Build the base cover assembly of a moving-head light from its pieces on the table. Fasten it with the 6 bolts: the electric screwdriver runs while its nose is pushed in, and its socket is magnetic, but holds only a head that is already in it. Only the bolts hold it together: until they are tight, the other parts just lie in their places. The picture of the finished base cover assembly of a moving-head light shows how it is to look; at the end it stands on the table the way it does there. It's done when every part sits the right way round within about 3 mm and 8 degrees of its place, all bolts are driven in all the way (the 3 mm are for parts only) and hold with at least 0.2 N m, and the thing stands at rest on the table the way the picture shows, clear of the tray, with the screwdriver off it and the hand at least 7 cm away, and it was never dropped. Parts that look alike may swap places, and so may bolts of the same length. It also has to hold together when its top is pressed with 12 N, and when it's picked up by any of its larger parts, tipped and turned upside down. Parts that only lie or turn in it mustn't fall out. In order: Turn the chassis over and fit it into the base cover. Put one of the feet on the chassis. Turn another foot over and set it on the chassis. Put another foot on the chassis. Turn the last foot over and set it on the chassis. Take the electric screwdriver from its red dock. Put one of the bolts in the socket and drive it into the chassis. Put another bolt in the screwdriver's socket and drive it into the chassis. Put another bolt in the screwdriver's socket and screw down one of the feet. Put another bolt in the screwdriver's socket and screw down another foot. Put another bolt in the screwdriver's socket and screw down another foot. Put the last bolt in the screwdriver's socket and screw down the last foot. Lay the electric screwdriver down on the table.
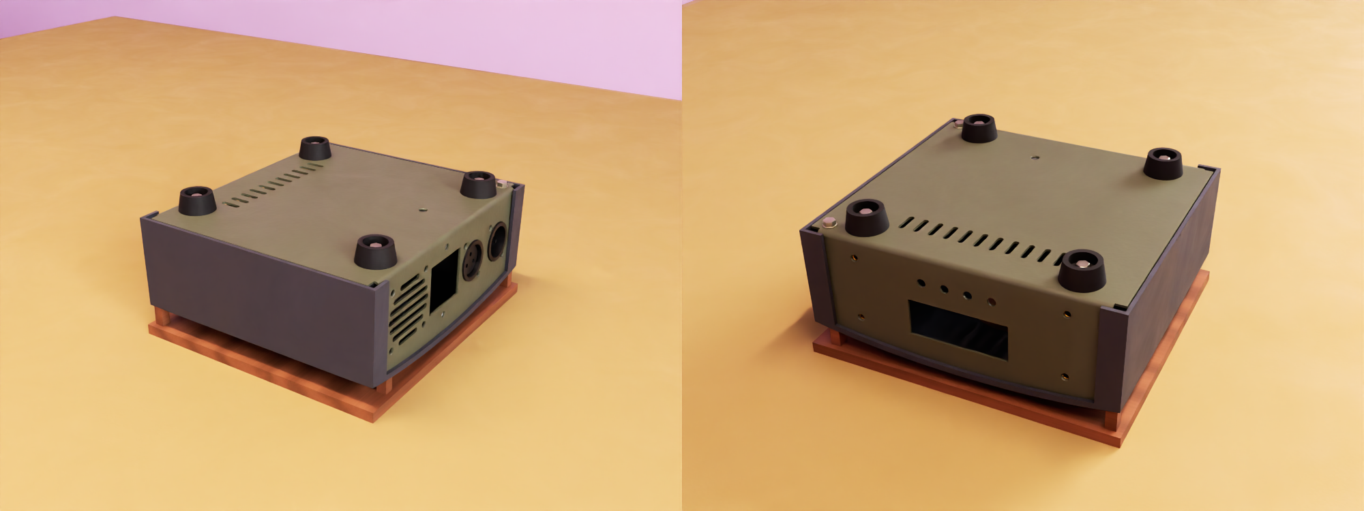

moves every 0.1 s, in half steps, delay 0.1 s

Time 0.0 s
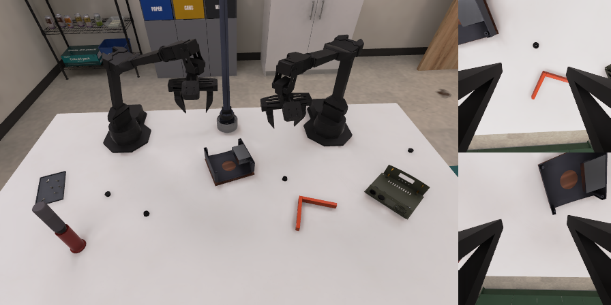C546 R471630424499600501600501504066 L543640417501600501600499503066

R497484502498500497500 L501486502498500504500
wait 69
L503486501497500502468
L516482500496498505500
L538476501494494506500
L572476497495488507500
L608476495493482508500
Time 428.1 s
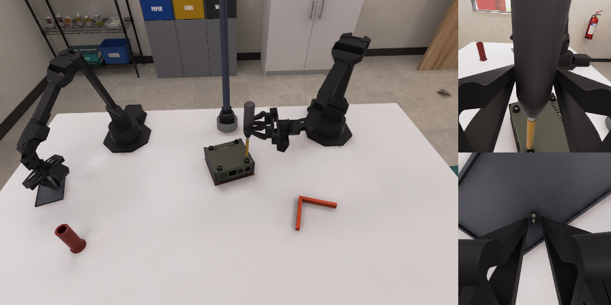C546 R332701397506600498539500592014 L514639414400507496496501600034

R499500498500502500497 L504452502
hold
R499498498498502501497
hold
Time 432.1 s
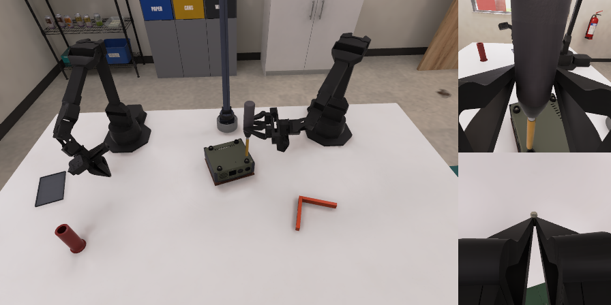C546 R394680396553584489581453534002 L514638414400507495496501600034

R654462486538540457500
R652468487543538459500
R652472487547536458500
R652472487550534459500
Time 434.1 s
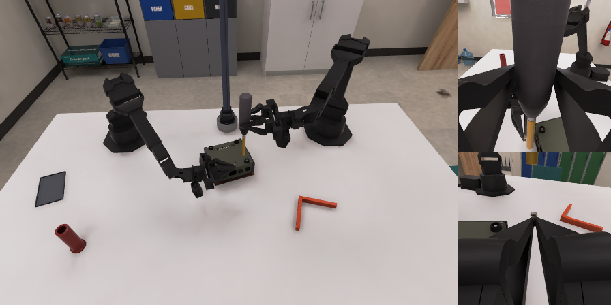C546 R505665392598507521521496402002 L511619397401505485485500599034

R534458499
R521452500501500495500
R513444499496500493500
R508434502493500492500
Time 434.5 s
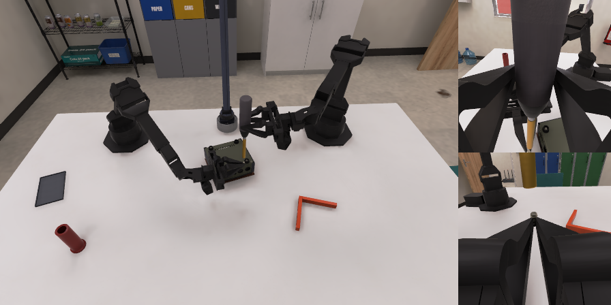C546 R512662393597502523522506403002 L511620395401506484484500599034

R504426502490500492500
R502426503
hold
R499426503489500490500
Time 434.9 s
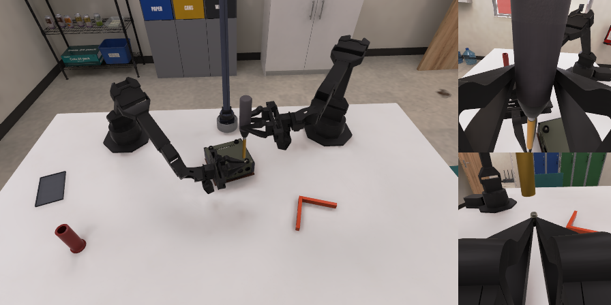C546 R512661393597502523523506403002 L511620395401506484484500599034

hold
hold
hold
hold
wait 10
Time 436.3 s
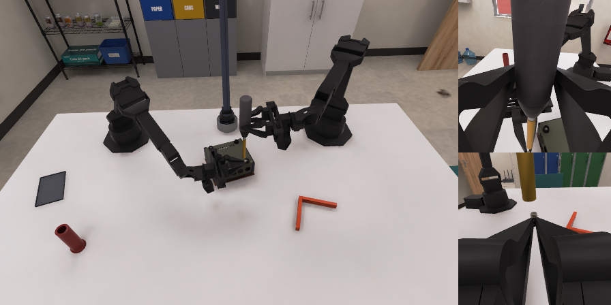C546 R512660393597502523523506403002 L511620395401506484484500599034

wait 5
L503474501
L507480500
L511486503
L514494504
L515498505
L513492506
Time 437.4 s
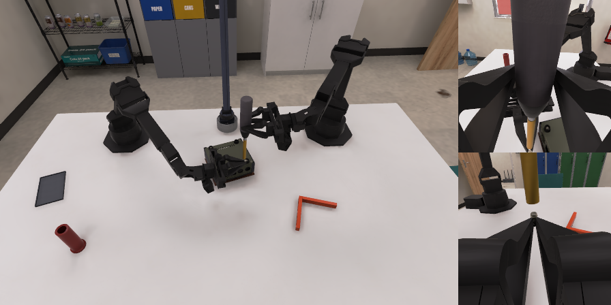C546 R512660393597502523523506403002 L512621395401506484484502599034

hold
hold
hold
R499436503
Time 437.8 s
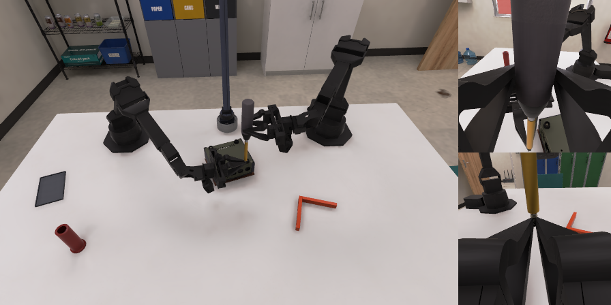C546 R512660393597502523523506403002 L513623395401506484484501599034

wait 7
L504470502
L502468499
L501464497
L497462495
L497462495
hold
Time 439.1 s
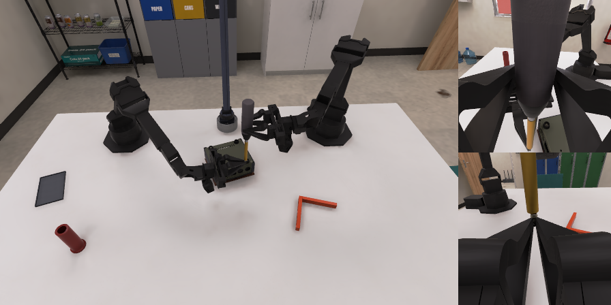C546 R512660393597502523523506403002 L513623395401506484484501599034

hold
hold
L501470497
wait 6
L501472502
L500478504
L502480508
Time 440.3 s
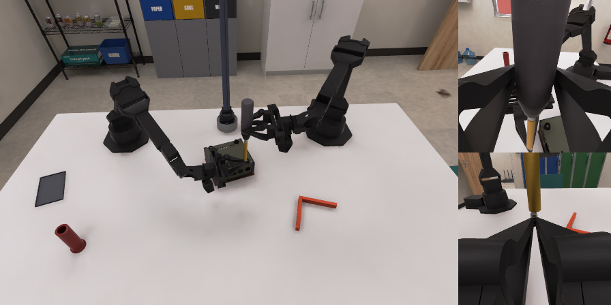C546 R512659393597502523523505403002 L512622394401506484484501599034

L504482507
L504486507
L506492506
L507506505
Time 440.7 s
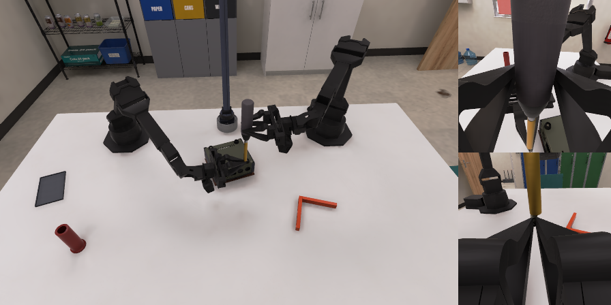C546 R512659393597502523523505403002 L513623394401506484484501599034

L511528503
L513542502
L507538500
R501434502493502488507
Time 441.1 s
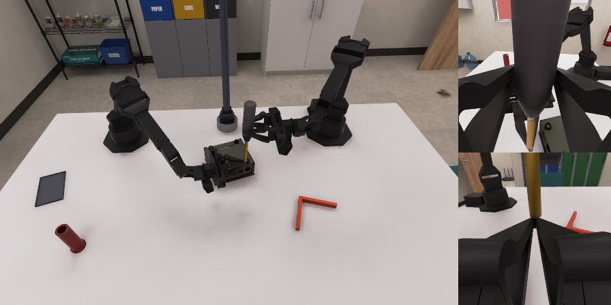C546 R512660393597503523523505403003 L514626395401502484484502599034

L504518500
R501430502493502488507 L503516498
L504510495
L503508494
